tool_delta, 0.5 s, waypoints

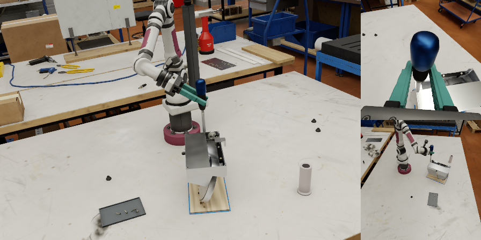R 30 508 1153, 83 54 -17, -21 0 -98, 29. Camera 818, -4 45 89, 99 10 0

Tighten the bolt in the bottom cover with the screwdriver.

R497500502500500500471
